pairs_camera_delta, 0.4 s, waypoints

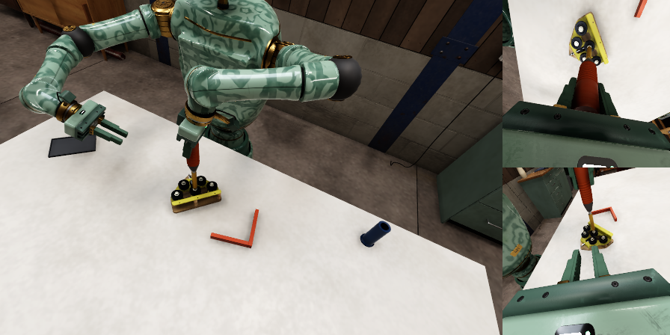R -387 -90 687, 83 46 33, -16 75 -64, 22. L -167 -53 641, -35 56 75, -28 70 -65, 36. Base. Camera 711, 14 -64 -75

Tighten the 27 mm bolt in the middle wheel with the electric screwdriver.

R: position x=+0 y=+0 z=+0 | L: position x=+0 y=+1 z=+2 rotation rx=+0.0 ry=+0.1 rz=-0.1 grip=-9 | base forward=+0 left=+0 turn_left=+0.0
